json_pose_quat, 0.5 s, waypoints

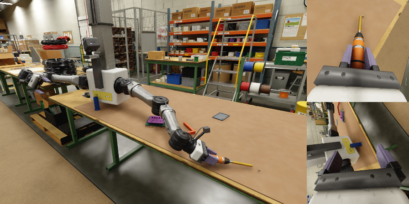R 365 -281 235, -20 84 -50, 44 -38 -82, 92. L 395 928 40, -27 84 -47, 95 31 0, 31. Base. Camera 1053 982 537, -83 -44 -35, -46 89 -2
{"right": {"position": [0.365, -0.281, 0.235], "rotation": [0.501, -0.829, -0.248, -0.028], "gripper": 0.092}, "left": {"position": [0.395, 0.928, 0.040], "rotation": [0.416, -0.505, -0.694, -0.301], "gripper": 0.031}, "base": [0.000, 0.000, 0.000]}

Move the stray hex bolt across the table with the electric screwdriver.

{"right": {"position": [0.365, -0.280, 0.234]}, "left": {"position": [0.383, 0.968, 0.040], "rotation": [0.393, -0.558, -0.647, -0.341], "gripper": 0.021}}
